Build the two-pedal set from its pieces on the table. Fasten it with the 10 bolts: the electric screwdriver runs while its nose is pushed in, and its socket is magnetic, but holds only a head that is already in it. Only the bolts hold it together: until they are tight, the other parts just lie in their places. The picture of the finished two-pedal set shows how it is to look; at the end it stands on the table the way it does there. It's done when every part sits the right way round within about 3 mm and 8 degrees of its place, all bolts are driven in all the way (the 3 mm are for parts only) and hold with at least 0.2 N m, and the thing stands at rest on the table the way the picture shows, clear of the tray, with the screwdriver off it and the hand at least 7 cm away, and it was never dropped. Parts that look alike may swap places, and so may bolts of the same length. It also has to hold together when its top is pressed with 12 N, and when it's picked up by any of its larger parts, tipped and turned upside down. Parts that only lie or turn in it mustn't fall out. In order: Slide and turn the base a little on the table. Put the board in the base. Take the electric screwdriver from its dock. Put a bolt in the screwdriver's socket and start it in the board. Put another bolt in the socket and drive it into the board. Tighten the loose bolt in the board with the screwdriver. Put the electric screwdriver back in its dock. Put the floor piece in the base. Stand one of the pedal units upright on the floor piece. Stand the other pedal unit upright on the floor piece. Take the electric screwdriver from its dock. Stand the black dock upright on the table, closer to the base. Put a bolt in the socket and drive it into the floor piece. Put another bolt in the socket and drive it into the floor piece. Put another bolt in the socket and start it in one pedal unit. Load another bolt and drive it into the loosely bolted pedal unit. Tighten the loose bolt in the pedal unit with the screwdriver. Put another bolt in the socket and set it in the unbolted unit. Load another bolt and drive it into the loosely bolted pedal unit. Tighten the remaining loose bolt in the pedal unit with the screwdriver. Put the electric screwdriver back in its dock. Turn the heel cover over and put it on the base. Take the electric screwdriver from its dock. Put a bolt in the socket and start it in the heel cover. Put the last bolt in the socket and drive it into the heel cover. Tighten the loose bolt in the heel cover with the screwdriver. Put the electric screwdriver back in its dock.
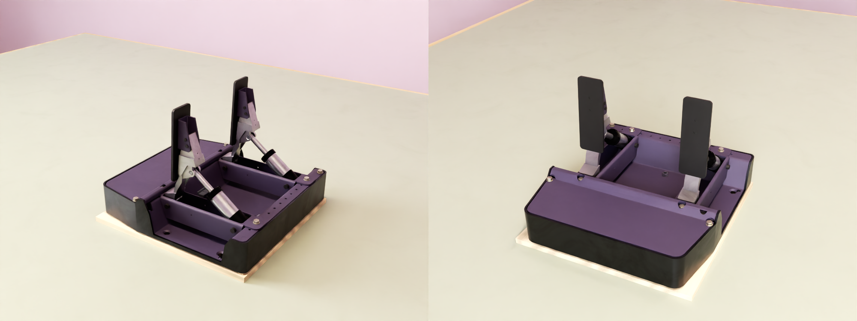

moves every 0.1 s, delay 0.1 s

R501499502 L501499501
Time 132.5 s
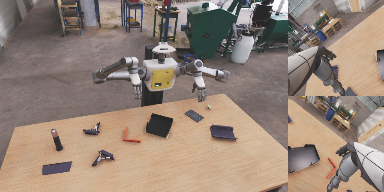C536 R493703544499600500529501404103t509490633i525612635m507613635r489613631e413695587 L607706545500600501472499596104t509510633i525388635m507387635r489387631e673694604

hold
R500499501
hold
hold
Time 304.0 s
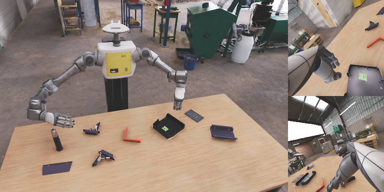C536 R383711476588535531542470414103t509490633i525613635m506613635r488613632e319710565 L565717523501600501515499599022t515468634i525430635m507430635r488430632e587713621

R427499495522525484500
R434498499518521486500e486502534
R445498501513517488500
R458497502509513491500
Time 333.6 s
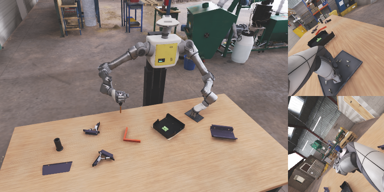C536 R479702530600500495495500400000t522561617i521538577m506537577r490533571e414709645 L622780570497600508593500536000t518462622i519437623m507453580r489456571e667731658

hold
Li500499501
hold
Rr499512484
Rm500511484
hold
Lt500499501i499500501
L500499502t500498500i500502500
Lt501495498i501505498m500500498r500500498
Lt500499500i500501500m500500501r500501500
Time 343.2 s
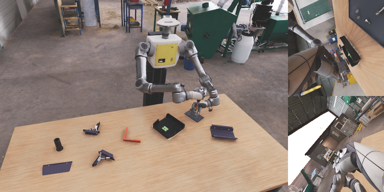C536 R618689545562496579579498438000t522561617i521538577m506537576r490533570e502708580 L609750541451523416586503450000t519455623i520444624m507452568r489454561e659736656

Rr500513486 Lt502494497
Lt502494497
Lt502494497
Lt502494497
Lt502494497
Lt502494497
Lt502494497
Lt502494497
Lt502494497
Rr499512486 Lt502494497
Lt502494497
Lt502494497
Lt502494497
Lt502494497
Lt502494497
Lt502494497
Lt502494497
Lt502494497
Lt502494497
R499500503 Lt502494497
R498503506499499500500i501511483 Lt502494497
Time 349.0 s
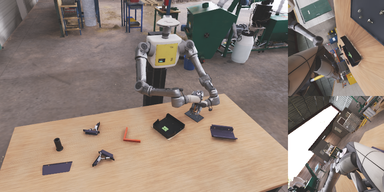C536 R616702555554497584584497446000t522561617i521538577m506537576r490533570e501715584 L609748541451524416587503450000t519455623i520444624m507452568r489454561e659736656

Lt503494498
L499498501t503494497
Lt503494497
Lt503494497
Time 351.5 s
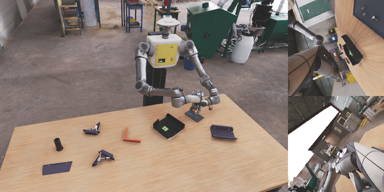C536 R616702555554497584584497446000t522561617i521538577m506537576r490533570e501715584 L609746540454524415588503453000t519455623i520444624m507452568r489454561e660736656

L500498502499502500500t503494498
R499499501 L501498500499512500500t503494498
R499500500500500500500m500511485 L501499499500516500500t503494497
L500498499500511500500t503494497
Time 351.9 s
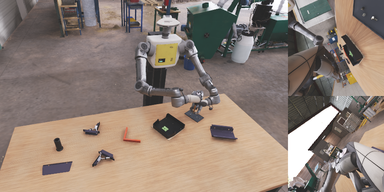C536 R616702555554497584584497446000t522561617i521538577m506537576r490533570e501715584 L608746540449523417585503448000t519455623i520444624m507452568r489454561e660735655

L499497501500498500500t503494497
R499498503 L498497502500491500500t503494497
L498497504500493500500t503494497
L499498502t503494497
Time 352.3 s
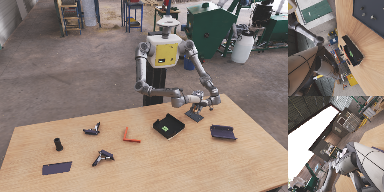C536 R616702555554497584584497446000t522561617i521538577m506537576r490533570e501716584 L608745540451524416586503450000t519455623i520444624m507452568r489454561e660735655

Lt503494497
Lt503494497
Lt503494497
Ri501511483 Lt503494497
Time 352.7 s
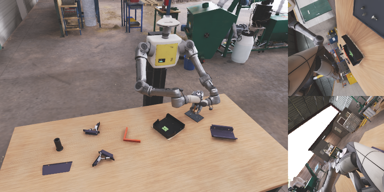C536 R616703555554497584584497446000t522561617i521538577m506537576r490533570e501716584 L608746540451524416587503450000t519455623i520444624m507452568r489454561e660735655

Lt503495498i500504498
L499501501t503495498
L499503501t503495498m500500501r500500501
L499504501t503495498
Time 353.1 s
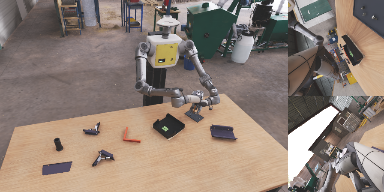C536 R616703555554497584584497446000t522561617i521538577m506537576r490533570e501716584 L608746540451523416587503450000t519455623i520444624m507452568r489454561e660735655

L499504501t503495498
L499503501t503495498
L499503501t503495498i501503498m500500501
Lt503495498
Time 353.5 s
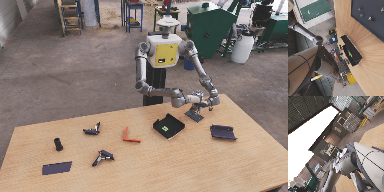C536 R616703555554497584584497446000t522561617i521538577m506537576r490533570e501716584 L608748540451523416587503450000t519455623i520444624m507452569r489454562e659736655

Lt503495498r500500501
Lt502496498
Lt502496498i500504498
Lt502496498
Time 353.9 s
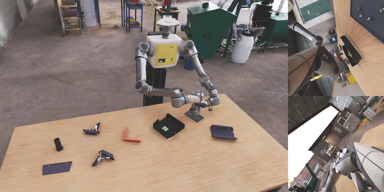C536 R616703555554497584584497446000t522561617i521538577m506537576r490533570e501716584 L608749540451523416587503450000t519455623i520443624m507452570r489454563e659736655

Lt502496498
Lt503496498
L500500501t503495498
L500501501t503495498i501505498r500500499
L499502501t503495498m500500499
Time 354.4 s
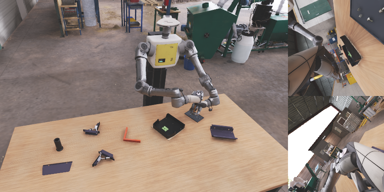C536 R616703555554497584584497446000t522561617i521538577m506537576r490533570e501716584 L608749540451523416587503450000t519455623i520443624m507452570r489454562e659736655

Lt503495498
Lt503494497
Lt503494497r500500499
Lt503494497
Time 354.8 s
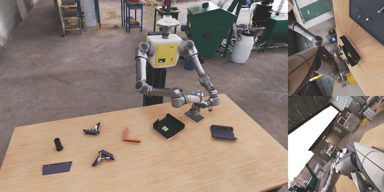C536 R616703555554497584584497446000t522561617i521538577m506537576r490533570e501716584 L608750540451523416587503450000t519455623i520444623m507452569r489454561e658736655

Lt503494497
Lt503494497
Lt503494497
Lt503494497
Lt503494497
Lt503494497
Lt503494497
Lt503494497
Lt503494497
Lt503494497
Lt503494497
Lt503494497
Lt503494497
Lt503494497
Lt503494497
Lt503494497
Lt503494497
Lt503494497
L500498502t503494497
L500496502t503494497
L500494503t503494497
L499492503t503494497i500504498e504495498
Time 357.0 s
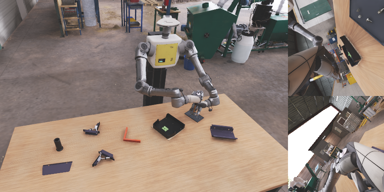C536 R616703555554497584584497446000t522561617i521538577m506537576r490533570e501716584 L608749540451523416587503450000t519455623i520444623m507452569r489454561e659736656

L499492503t503494497
L500493502t503494497
L499496502t503494497
Lt503494497
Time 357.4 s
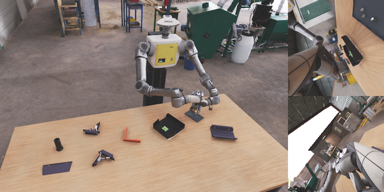C536 R616702555554497584584497446000t522561617i521538577m506537576r490533570e501715584 L608746541451524416587503450000t519455623i520444623m507452569r489454561e660735656

Lt503494497
Lt503494497
Lt503494497
Lt503494497
Lt503494497
L500499501t503494497
Lt503494497
Lt503494497
L499499500t503494497
Lt503494497
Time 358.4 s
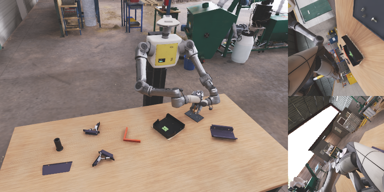C536 R616703555554497584584497446000t522561617i521538577m506537576r490533570e501715584 L609746541451523416587503450000t519455623i520444623m507452569r489454561e660735656

Lt503494497
L500499501t503494497
Lt503494497i501503498
Lt503494497
Lt503494497
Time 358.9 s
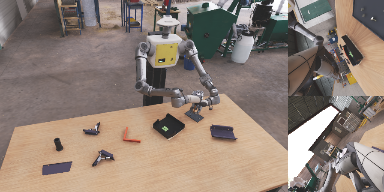C536 R616703555554497584584497446000t522561617i521538577m506537576r490533570e501715584 L609746541451523416587503450000t519455623i520444623m507452569r489454561e660735656

Lt503494497
Lt503494497
L499498501t503494497
L499497501t503494497
L499496501t503494497
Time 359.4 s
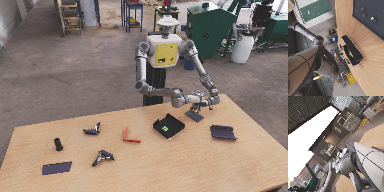C536 R616703555554497584584497446000t522561617i521538577m506537576r490533570e501715584 L609746541451523416587503450000t519454623i520443623m507452569r489454561e660735656

Lt503494497
L498498502500494500500t503494497
L498498502500489500500t503494497
L499498502500496500500t503494497
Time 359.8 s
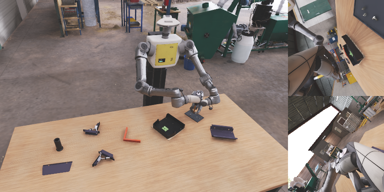C536 R616703555554497584584497446000t522561617i521538577m506537576r490533570e501716584 L608746541456524414589503455000t519454623i520443623m507452569r489454561e660737659

L501498501500508500500t503494497
L502499499500515500500t503494497
L502499498500515500500t503494497
L500498500500505500500t503494498
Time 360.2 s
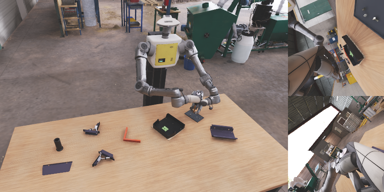C536 R616703555554496584584497446000t522561617i521538577m506537576r490533570e502716584 L609745541449524417585503448000t519454623i520443623m507452569r489454561e661734654

L498497502500493500500t503494498
L497497504499491500500t503494497
Lt503495497
L500499501500499500500t503495497
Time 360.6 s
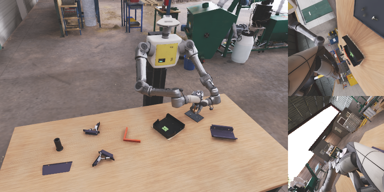C536 R616702555554497584584497446000t522561617i521538577m506537576r490533570e501716584 L609745541450523417586503449000t519454623i520443623m507452569r489454561e660734655

Lt503495497
Lt503494497
Lt503494497
Lt503494497i500504499
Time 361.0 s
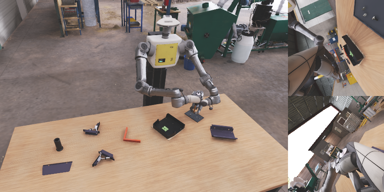C536 R616703555554496584584497446000t522561617i521538577m506537576r490533570e502715584 L609745541451524416587503450000t519454623i520443623m507452569r489454561e660735656

L499499501t503495497
L499502500t503495497
L499504500t503495497r500500501
L499505501t503495497
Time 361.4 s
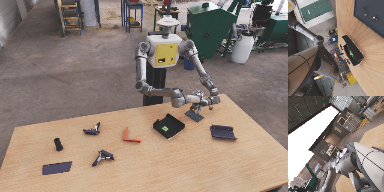C536 R616703555554497584584497446000t522561617i521538577m506537576r490533570e502716584 L609745541451523416587503450000t519455623i520444623m507452569r489454561e660735655

L499505501t503495498m500500501
L499504501
L499504501
Li501504498
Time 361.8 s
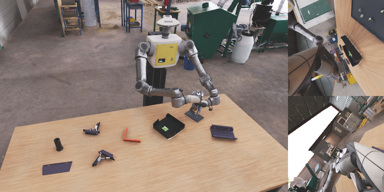C536 R616702555554496584584497446000t522561617i521538577m506537576r490533570e501716584 L608748540451523416587503450000t519453622i520444623m507452569r489454562e659735655

Lr500500501
L500499501
hold
hold
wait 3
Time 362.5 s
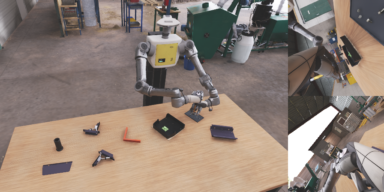C536 R616703555554497584584497446000t522561617i521538577m506537576r490533570e501715584 L609749540451524416587503450000t519453622i520444623m507452570r489454563e659735655

hold
hold
Lm500500501
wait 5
R499497501r499513487 L500499502
R499495501 L500498503
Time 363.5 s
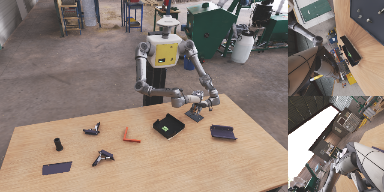C536 R616702555554497584584497446000t522561617i521538577m506537576r490533570e501715584 L609749541451524416587503450000t519453622i520444623m507452571r489454563e659736656

R495494500499501500500 L501497505
R490494498499504500500 L503497508
R481499495499507500500 L504498510501500499500e508498505
R471505492498511500500 L505498511502500499500
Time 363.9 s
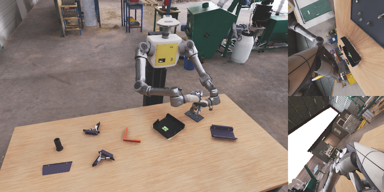C536 R614701554557497582582497443000t522561617i521538577m506537576r490533571e499716584 L610749543451524416587503450000t519453622i520444623m507452571r489454563e660736657

R462511489498514500500e455511510 L506499511506499498500t500498499i500502499m500500501r500501501
R456515487499517500500 L507501511510499497500t499503500i499498500m500502504r500502504
R453518487499518500500 L508503511514498495500t499508500i499493500m500502505r500502507
R452519486499518500500 L510504511516498494500t499509500i499492500m499502505r500501507
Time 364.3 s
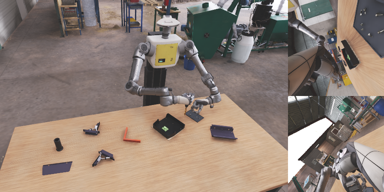C536 R598707548574498567567496426000t522561617i521538577m506537576r490533570e481720589 L613749547453535419588505452000t519455622i519443623m507454573r489456565e665734660

R454519486500518500500 L511505511517498493500m499501504
R454519485501518500500e458505523 L511505510518498493500m500500502r500500502
R457519486500517500500r499512486 L511506509518498493500m500499502
R461520488500516499500 L511506509518499493500
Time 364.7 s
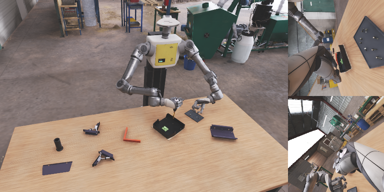C536 R579715542589498546546496411000t522561617i521538577m506537576r490533570e460724600 L618753551461558429590507456002t517463622i519436623m507455578r489456571e672729660

R470521491500513499500 L511508510518499492500m500499502
R479521494501509500500 L511507511518499492500
R489517497500505500500 L511507511518499492500
R496512500500503500500 L512508510518499492500
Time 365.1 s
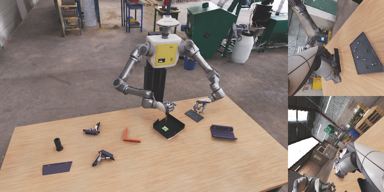C536 R567725537596497529529496404000t522561617i521538577m506537576r490533570e452729612 L624758556472581449591507460003t517463622i519435624m507454580r489456571e676720654

R500506501 L511507510518500491500
L511507510518500491500
Rr499513487 L511507510518500491500
L510507510517501492500
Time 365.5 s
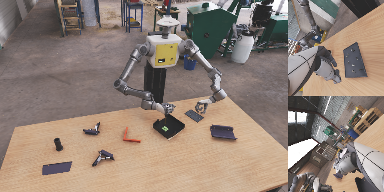C536 R567727537596496528528497404000t522561617i521538577m506537576r490533570e452731613 L629762560482593468592504462003t517463622i519435624m507454580r489456571e676715649

L510506509517501491500
L510507509517501491500
L509507508517501491500
L507507508515501492500
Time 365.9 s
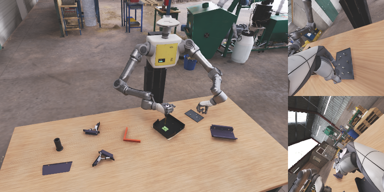C536 R567727537596496528528497404000t522561617i521538577m506537576r490533570e452731613 L634766564496600495592502461003t517463622i519435624m507454580r489456571e671709639

L506505506511501493500
L504503505508501496500
L503500503504501498500
L501499502
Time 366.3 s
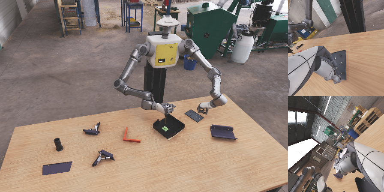C536 R567727537596496528528497404000t522561617i521538577m506537576r490533570e452731613 L636768566503600507592500460003t517463622i519435624m507454580r489456571e668707635

L500499502500500499500
hold
hold
hold
hold
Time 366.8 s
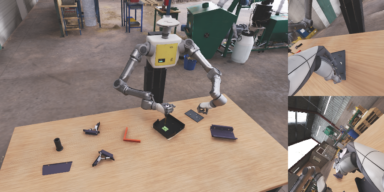C536 R567727537596496528528497404000t522561617i521538577m506537576r490533570e452731613 L637768566504600507591499460003t517463622i519435624m507454580r489456571e668707634

hold
hold
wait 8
Ri502511482
hold
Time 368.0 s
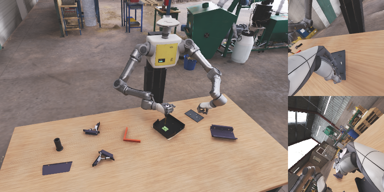C536 R567727537596496528528497404000t522561617i522538577m506537576r490533570e452731613 L637768566504600507591499460003t517463622i519435624m507454580r489456571e668707634

hold
R500499502
R500503502
R501508501500500501500i501511483
R501509501
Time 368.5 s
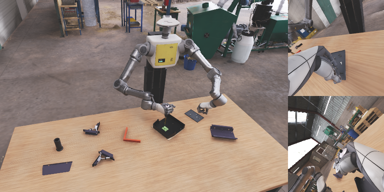C536 R567729537596496528528497404000t522561617i521538577m506537576r490533570e453732614 L637768566504600507591499460003t517463622i519435624m507454580r489456571e668707634

R501508502
R501506502
R500504501
hold
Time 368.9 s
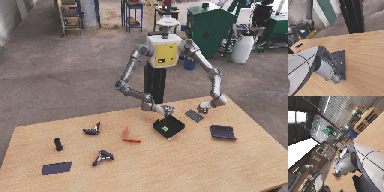C536 R567732537596496528528497404000t522561617i521538577m506537576r490533570e455734615 L637768566504600507591499460003t517463622i519435624m507454580r489456571e668707634

Rr499513488
hold
hold
hold
Rr499513487
hold
hold
hold
hold
hold
Ri500511482
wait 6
Ri501511483
hold
hold
R500499502
R500500502
R500501502
